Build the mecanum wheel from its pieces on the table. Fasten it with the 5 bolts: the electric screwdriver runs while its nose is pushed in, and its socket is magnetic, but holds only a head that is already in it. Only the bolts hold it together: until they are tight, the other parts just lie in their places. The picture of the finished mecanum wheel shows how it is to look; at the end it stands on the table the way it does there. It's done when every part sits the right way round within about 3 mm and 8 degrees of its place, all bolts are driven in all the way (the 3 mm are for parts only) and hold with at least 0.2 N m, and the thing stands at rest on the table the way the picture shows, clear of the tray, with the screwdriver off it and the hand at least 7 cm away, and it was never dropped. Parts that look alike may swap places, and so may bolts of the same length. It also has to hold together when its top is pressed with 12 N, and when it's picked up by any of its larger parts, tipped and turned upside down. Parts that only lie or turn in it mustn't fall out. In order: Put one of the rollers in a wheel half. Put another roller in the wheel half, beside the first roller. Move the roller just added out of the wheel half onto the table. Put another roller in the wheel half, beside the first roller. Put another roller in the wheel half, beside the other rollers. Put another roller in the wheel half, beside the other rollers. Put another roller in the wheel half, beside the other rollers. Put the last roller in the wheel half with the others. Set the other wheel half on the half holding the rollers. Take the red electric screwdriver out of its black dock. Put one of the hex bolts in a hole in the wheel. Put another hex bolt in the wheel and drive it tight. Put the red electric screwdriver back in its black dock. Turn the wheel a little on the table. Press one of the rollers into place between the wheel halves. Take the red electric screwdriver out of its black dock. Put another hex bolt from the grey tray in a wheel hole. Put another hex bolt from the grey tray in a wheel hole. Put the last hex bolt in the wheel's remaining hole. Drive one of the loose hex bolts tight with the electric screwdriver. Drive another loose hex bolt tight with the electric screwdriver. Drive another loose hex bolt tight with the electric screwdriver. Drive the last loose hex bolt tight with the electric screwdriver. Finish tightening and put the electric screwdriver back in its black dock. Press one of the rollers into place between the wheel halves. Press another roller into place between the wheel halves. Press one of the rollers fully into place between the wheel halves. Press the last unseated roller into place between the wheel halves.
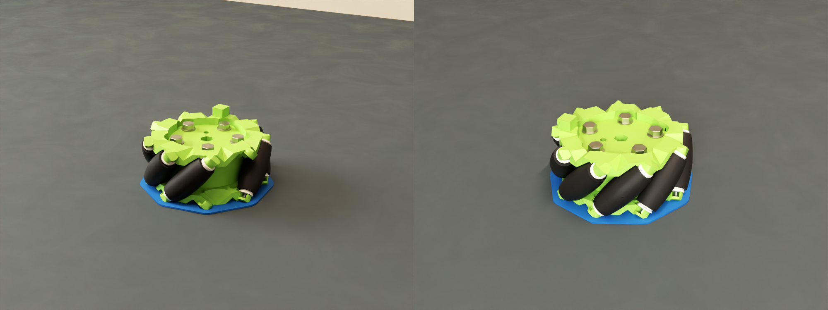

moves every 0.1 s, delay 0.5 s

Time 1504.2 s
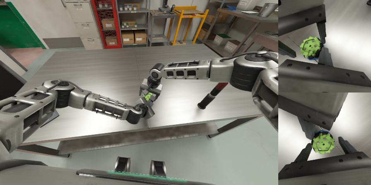C550 R514621342484599505407483532089e577538301 L521625333546560566553541426000e430563303 E505550

R493498499500503502500
R493497499500503502500
R493497499500503502500
R494498499500501502500
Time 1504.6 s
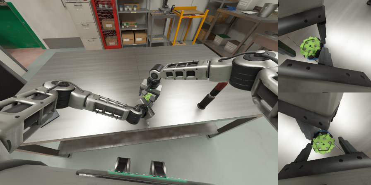C550 R514622343485599506408484536090e576537302 L521625333546560566553541426000e430564302 E505550

R495498499
hold
hold
hold
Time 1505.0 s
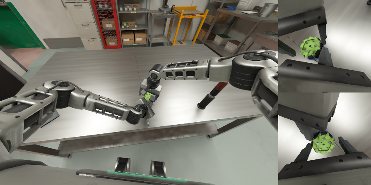C550 R514622342486599507410484540090e576537302 L521625333546560566553541426000e430564302 E505550

hold
hold
hold
hold
L502501501
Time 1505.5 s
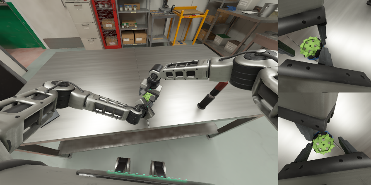C550 R514621342485599507410484541089e576537302 L521625333546560566553541426000e430564302 E505550

L503501502
L504501502
L505500502
L505499503
L505499504
hold
L506499504
L507499505
L507500506
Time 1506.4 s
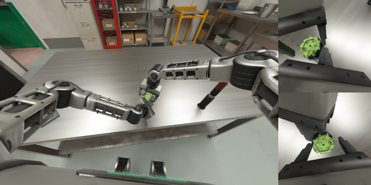C550 R514621342485599507410484541089e576537302 L521625333545560566553541426000e431564303 E505550

hold
L508501506
L508502505
L506501504
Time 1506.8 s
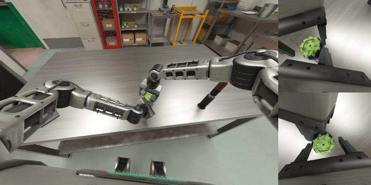C550 R514621342485599507410484541089e576537302 L521625333545561565553540426000e431564303 E505550

L505501503
L504502503
hold
L504502503
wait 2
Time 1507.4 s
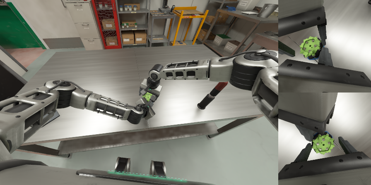C550 R514621342485599507410484541089e576537302 L522625333545561566554541426000e431564303 E505550

hold
hold
hold
hold
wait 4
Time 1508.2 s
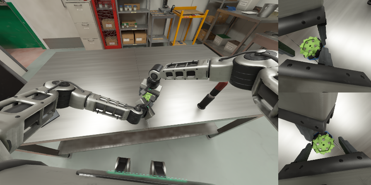C550 R514621342485599507410484541089e576537302 L521625333546560566553541426000e430564303 E505550

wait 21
L503502503
L503501502
hold
L504500502
L505500503
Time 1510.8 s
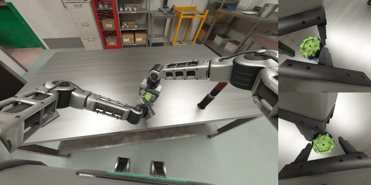C550 R514621342485599507410484541089e576537302 L521625333546560566553541426000e430564303 E505550

L504499504
L505499504
L506499504
L506499505
L506500506
L507500507
L507501506
L507501505
L505501504
L504501503
L503501503
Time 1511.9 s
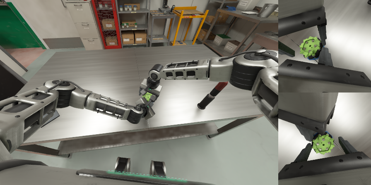C550 R514621342485599507410484541089e576537302 L522625333545561565553540426000e431564303 E505550

hold
L503501502
hold
hold
hold
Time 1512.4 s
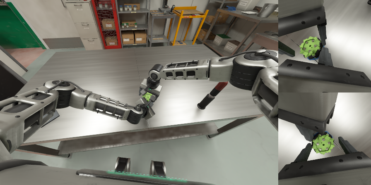C550 R514621342485599507410484541089e576537302 L521625333545560566553541426000e431564303 E505550

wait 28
R497500500
R498500501500499501500
R499500501
R500500501
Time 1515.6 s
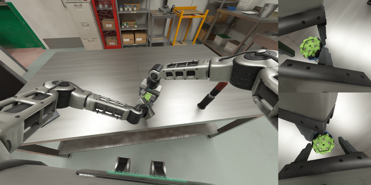C550 R514621342485599507410484541089e576537302 L521625333546560566553541426000e430564303 E505550

R501501502
R502501501
R503501501 L501501503
R503501500
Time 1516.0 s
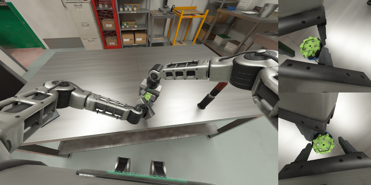C550 R514621342485599507410484540089e576537302 L522625333546560566553541426000e430564303 E505550

R502501499 L500502504
R502500499 L500502505
R502500499 L501502505
L502503504
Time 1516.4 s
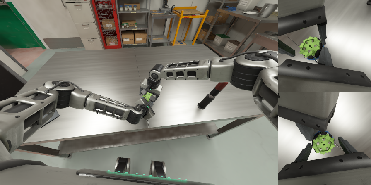C550 R514621342485599507410483540088e577537302 L522625333546560565553540425000e430564303 E505550

R501501501
L502503505
hold
L503503504
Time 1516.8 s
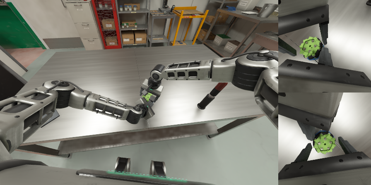C550 R515621342484599507410483540088e578537302 L522625333547560565553540425000e430564303 E505550

hold
L502503505
L502503504
L503502503
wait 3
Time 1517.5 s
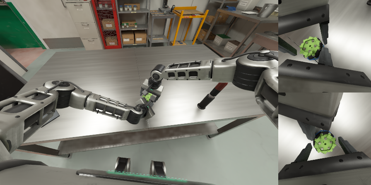C550 R515621342484599507410483540088e578537301 L522625333546560566553541426000e430564303 E505550

hold
hold
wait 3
L503501502
hold
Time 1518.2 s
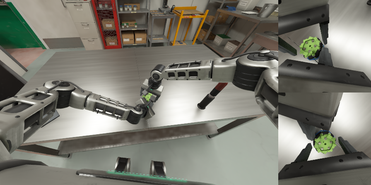C550 R515621342484599507410483540088e578537301 L522625333546560566553541426000e431564303 E505550

hold
L502500502
L502500501
L502499501
hold
L501498499
L499497497
L498497496
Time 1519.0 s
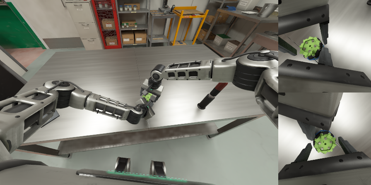C550 R515621342484599507410483540088e578537301 L522625333546560565553540425000e430564303 E505550

L498496494
L499495492
L499493491
L497491489
L496489487
L496488485
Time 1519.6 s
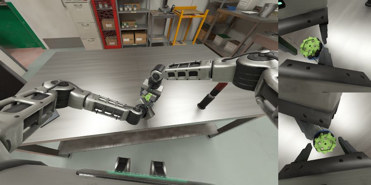C550 R515621342484599507410483540088e578537301 L521624332546560565553540425000e430564302 E505550

L496488486
L497492491
hold
hold
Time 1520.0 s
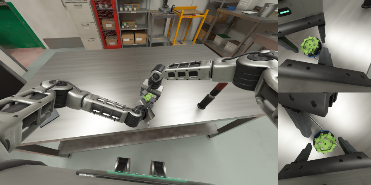C550 R515621342484599507410483540088e578537301 L521621328547560565553540425000e428563302 E505550

hold
hold
hold
hold
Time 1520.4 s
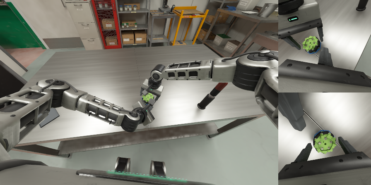C550 R515621342484599507410483540088e578537301 L519617322547560565553540425000e426562302 E505550

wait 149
L500499499
L499495498
L496490495499500500500
L490484492498500501500
R500499500 L484481489497499502514
R500497500 L476480488494498504507
R500493500 L468482488491498506500
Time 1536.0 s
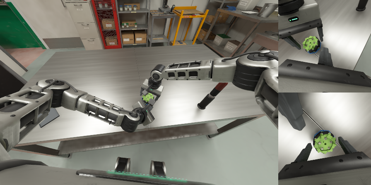C550 R515622342484599507410483540088e578537301 L519616322547560565553540425000e426562302 E505550

R500488501 L461486489488497508506
R501485501500503500504 L456490489485497509510
R504486501499509499500 L454492490484497509500
R508489502498516498500 L452492490484496509505
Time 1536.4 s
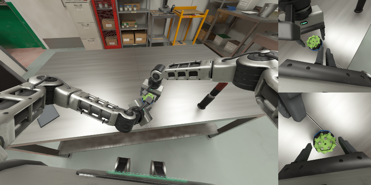C550 R515621342484599507410483540088e578537301 L514609318545563563553539424013e423559303 E505550

R512494503498524497500e500490501 L451493489483496510500
R515498503497530496503 L451493488483496510505
R515501502496534496500 L451493489484496510500
R516502503495535496503 L451492490484497510505
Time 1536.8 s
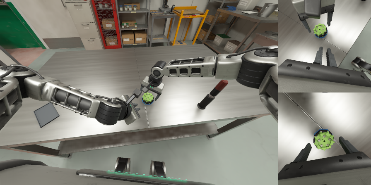C550 R516616342485599507411483543092e579534301 L497603313535578551552530420014e411548301 E505550

R516504503495535497500e497499501 L452492489483497510500
R514506502495532498500 L454491489484496509504
R512508501496526499500 L459492490486496508500
R509509501497519499500 L467493492488497507500
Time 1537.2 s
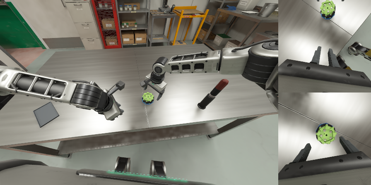C550 R521613343492599508433489574095e580530301 L476599308521592533553517417024e396536293 E505550

R505508501498512499500 L477495495491498506500
R502506500499506500505 L486497498495499504500
R501503500 L494499499
R501501500500500500496 L499500500499500500504
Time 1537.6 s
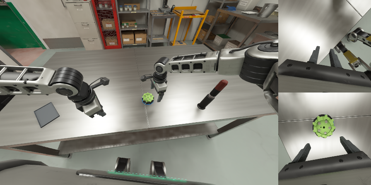C550 R527616344499600502476498597098e579531301 L456597303507599511556505417033e385529281 E505550

R500500500 L500500500
L500500500500500500500
L500500500500500500497
hold
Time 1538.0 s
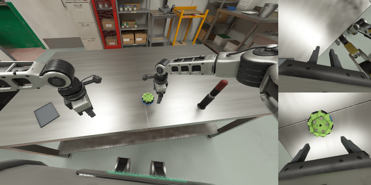C550 R529619345500600500491500600103e579534301 L448595301500600500557500418033e381528275 E505550

hold
hold
hold
hold
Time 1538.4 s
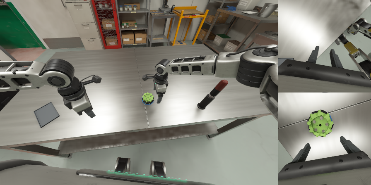C550 R530619345500600500491500600099e579534301 L447595301500600500557500418036e381528275 E505550

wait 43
R500498500500501500500
R500496499500502500500
R498494497500507500500
R496493495500514500500e500491501
R494493493500522500500 Le500501500
R493495490500529500500
R492496488500534500500
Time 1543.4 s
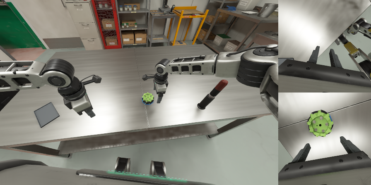C550 R529619345500600500492500600099e579534301 L447595301500600500557500418034e381528275 E505550

R492500486500536500500
R490499487500536500500
R490500487500536500500
R491501487500536500500
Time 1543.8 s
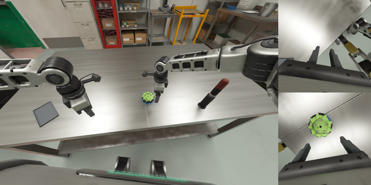C550 R528615342500600500517500599099e579530301 L448594301500600500557500418034e381528275 E505550

R492502487500536500500e496496501
R492504489499531500500
R493506491499524500500
R495507494500516500500
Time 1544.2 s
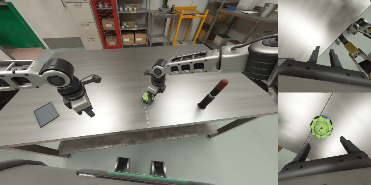C550 R523615336500600501569499572099e578528302 L447594301500600500557500418034e381528275 E505550

R498507496500509500500
R500505498500504501500
hold
R500500500500500500500
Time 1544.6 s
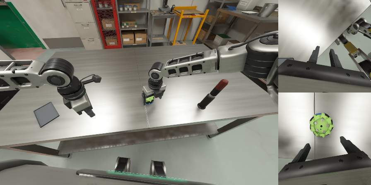C550 R520616331501600500593499538099e577527302 L448594301500600500557500418034e381527275 E505550

hold
hold
hold
hold
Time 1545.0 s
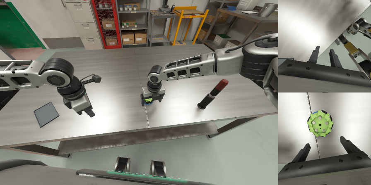C550 R520618330500600500597500526099e576528302 L447594301500600500557500418034e381527275 E505550

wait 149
R500497500500502500500
R498495501500504500500
R495493502500510500500
R492492504500518500500e492494502
R489494506500526500500
R487497507500532500500
